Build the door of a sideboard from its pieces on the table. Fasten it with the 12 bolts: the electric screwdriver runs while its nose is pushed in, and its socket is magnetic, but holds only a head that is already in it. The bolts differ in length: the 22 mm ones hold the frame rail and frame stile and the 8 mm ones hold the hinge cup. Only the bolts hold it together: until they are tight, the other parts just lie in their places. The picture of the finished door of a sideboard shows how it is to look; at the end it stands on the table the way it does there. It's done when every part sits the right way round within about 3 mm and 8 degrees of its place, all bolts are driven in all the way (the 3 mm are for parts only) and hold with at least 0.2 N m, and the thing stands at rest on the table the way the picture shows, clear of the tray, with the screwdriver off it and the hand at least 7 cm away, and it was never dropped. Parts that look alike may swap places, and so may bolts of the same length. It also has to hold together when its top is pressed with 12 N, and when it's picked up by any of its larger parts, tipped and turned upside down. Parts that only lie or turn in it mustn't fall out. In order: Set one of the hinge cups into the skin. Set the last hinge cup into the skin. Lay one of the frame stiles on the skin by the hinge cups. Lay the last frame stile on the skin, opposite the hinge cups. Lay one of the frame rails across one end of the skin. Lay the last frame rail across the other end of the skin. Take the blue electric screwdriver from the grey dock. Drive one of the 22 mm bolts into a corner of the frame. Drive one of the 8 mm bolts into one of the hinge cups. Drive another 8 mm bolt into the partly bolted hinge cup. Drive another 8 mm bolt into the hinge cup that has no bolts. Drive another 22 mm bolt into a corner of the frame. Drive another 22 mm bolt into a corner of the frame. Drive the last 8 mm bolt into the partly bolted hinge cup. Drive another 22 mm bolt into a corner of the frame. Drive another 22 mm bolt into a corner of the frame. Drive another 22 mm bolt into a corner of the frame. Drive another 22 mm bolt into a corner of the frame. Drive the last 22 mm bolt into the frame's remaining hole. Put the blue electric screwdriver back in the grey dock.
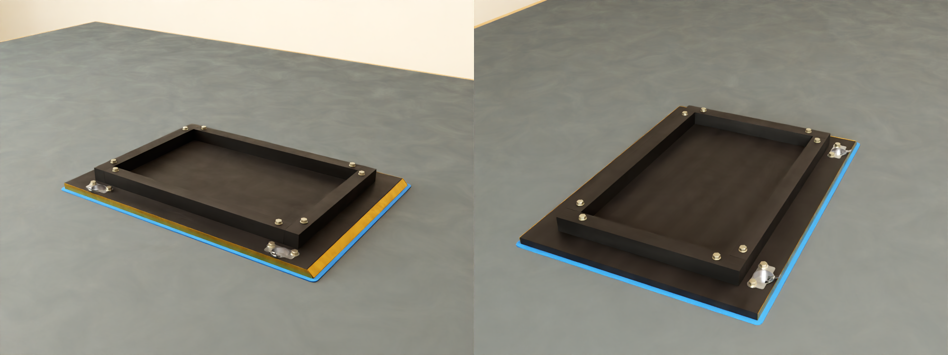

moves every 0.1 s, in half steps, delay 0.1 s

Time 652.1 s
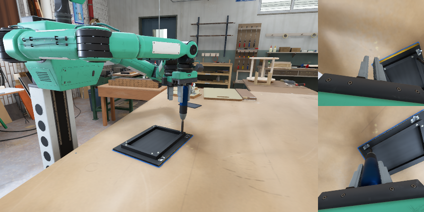C515 R524547450500600500421500438034e446488398 L512558501500600500530500405012e496532587

hold
hold
R498506498
hold
R496506499
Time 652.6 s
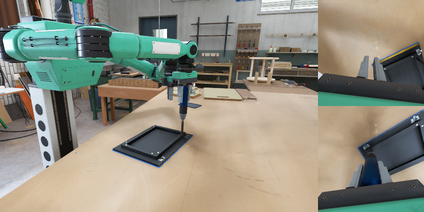C515 R524547450499600500421500438034e447488398 L512557501500600500530500405012e496532587

R496506499
hold
hold
hold
R498506500
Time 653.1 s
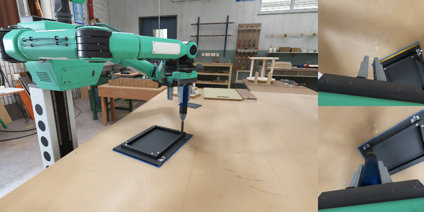C515 R524547450500600500421500438034e446488398 L512558501500600500530500405012e496532587

hold
R498508500
hold
hold
hold
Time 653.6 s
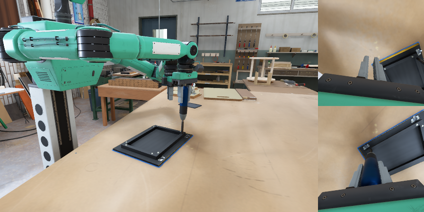C515 R524547450499600500421499438034e447489398 L512557501500600500530500405012e496532587

R496506497
hold
R498506498
hold
hold
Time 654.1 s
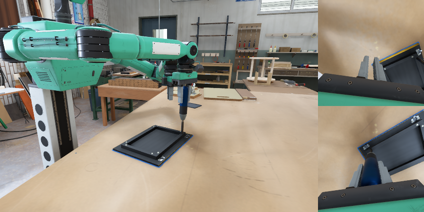C515 R524547450499600500421500438034e447489398 L512557501500600500530500405012e496532587

hold
hold
R496506497
hold
hold
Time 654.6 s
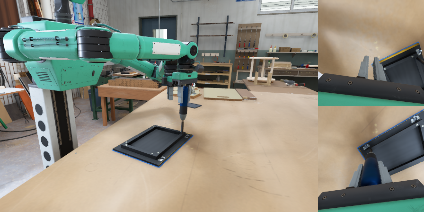C515 R524547450499600500421499438034e447489398 L512558501500600500530500405012e496532587

R498508500
hold
R496506497
R496506497
hold
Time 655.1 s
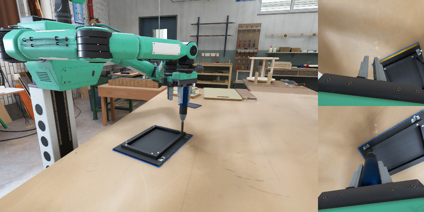C515 R524548450499600500421500438034e447489398 L512558501500600500530500405012e496532587

hold
hold
hold
hold
hold
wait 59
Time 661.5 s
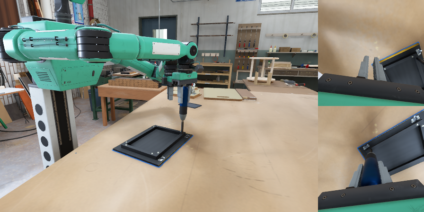C515 R524548450499600500421500438034e446489398 L512557501500600500530500405012e496532587

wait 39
R496504497
R496498497
R496486497
R496474497
R490460488
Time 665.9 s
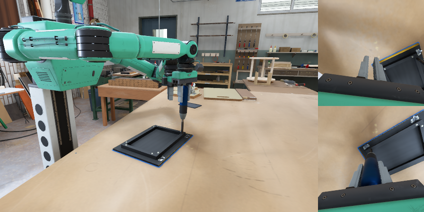C515 R524546450500600500421500438034e446488397 L513558501500600500530500405012e496532587

R480452476
R467460451
R456474424
R451482409
R449482406
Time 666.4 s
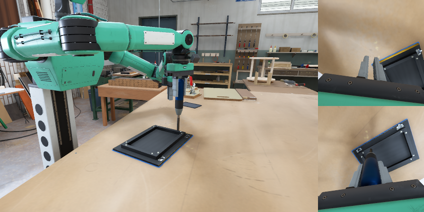C515 R516538437500600500421500438034e440483387 L512558501500600500530500405012e496532587

R449480406e443488427
R449480406
R447482406
R445484407
R446482405
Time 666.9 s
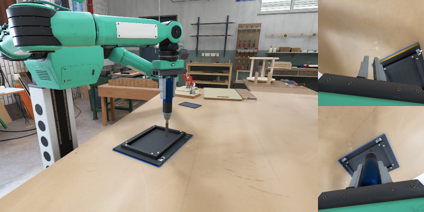C515 R502533411500600500421500438034e423481366 L512558501500600500530500405012e495531588

R445482407
R447482410
R450482413
R450484413
R447486408
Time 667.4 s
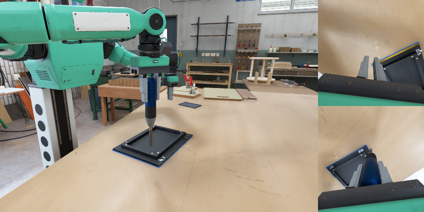C515 R488530386500600500421500438034e403481352 L512557501500600500530500405012e495531588

R447484408e433494470
R449482408
R451480409
R447480408
R447478410
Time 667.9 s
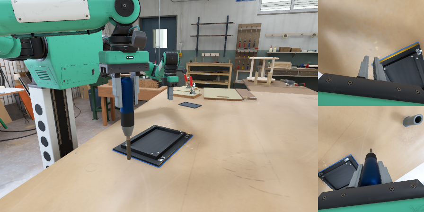C515 R473526360500600500421500438034e383480344 L512557501500600500530500405012e495531588

R446478412
R447480410
R447482408
R449482408
R451484411
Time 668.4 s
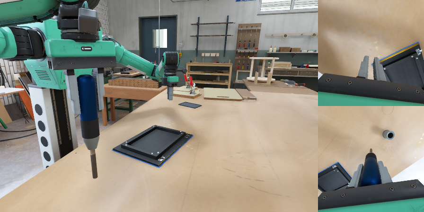C515 R458522335500600500421500438034e367480341 L512557501500600500530500405012e495531588

R454488415
R456494422
R466512444
R480530469e490506500
R490546488
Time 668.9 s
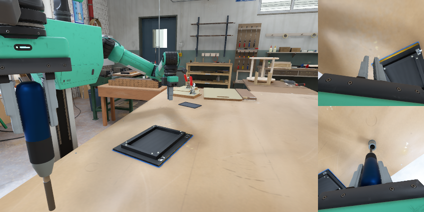C515 R447523315500600500421500438034e359482340 L512557500500600500530500405012e495531588

R496556499
R497560505
R497560505
R497554505
R497544505
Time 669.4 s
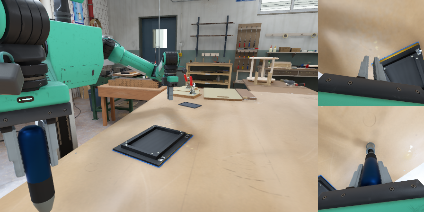C515 R446540314500600500421500438034e356486340 L512557500500600500530500405012e495532587

R497530504
R500516502
R500504502
hold
hold
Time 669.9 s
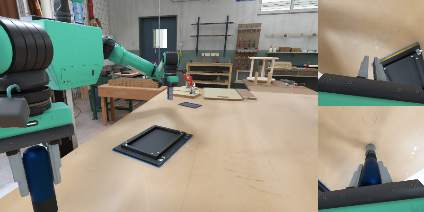C515 R446547314500600500421500438034e356489340 L512557500500600500530500405012e495532587

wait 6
R499496504
R501500504
R501504504
R499508504
R499508504
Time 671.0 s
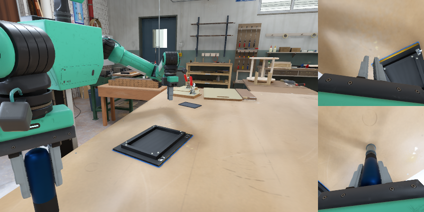C515 R447549314500600500421500438034e357489340 L512557501500600500530500405012e495532587

R500504502
R500498502
hold
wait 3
R500498502500500500522
hold
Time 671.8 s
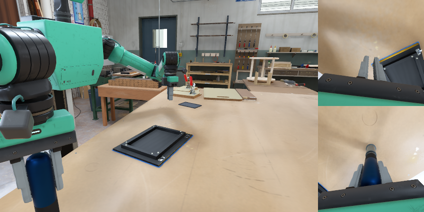C515 R447551314500600500421500438034e357490340 L512557501500600500530500405012e495532587

hold
hold
R500494502
R499486504
R499472504500500500504
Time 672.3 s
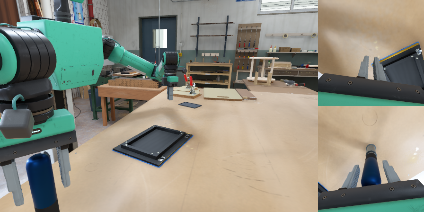C515 R447550314500600500421500438056e357490340 L512557501500600500530500405012e495532587

R498458502e504482501
R498444502500500500505 Le504498499
R500432502e506480501
R500430502500500500503 Le505506495
R500434502e508476502
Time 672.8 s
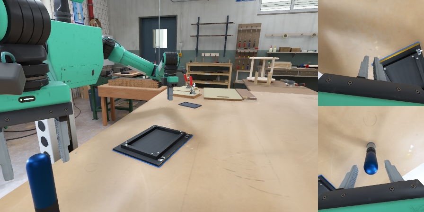C515 R447536314500600500421500438069e357486340 L512557500500600500530500405012e495531588

R497456504
R499466504
R497482504
hold
R500498502500500500505
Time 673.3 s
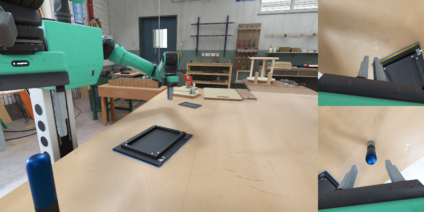C515 R447527314500600500421500438069e357482340 L512557501500600500530500405012e496531588

hold
R498498502500500500496
hold
hold
hold
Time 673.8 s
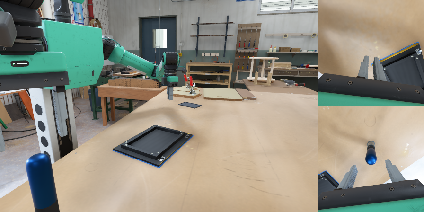C515 R447527314500600500421500438070e357482340 L512557501500600500530500405012e496531588

hold
hold
hold
hold
hold
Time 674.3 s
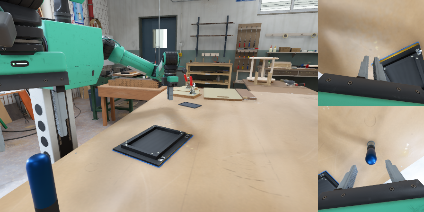C515 R447527314500600500421500438070e357482340 L512557501500600500530500405012e496531588

hold
hold
hold
hold
hold
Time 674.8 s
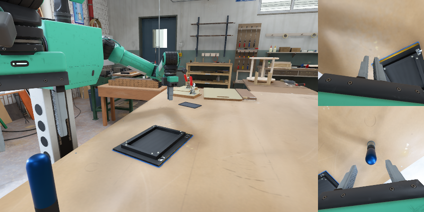C515 R447527314500600500421500438070e357482340 L512557501500600500530500405012e496531588

done
